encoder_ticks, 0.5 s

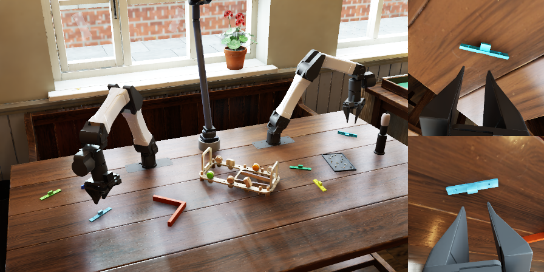R joints -39 25 85 68 79 -75, 349 -545 68, 14 13 -98, -59 80 2, 34. L joints -86 28 80 67 88 43, 121 682 76, 5 8 -100, -77 -63 -9, 34. Camera 1708 -642 952, -84 30 -44, 34 94 -1
1606,2332,3014,2826,2949,1194,34,1065,2367,2955,2814,3045,2541,34

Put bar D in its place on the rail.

1606,2332,3014,2826,2949,1194,34,1055,2372,2973,2797,3047,2546,34
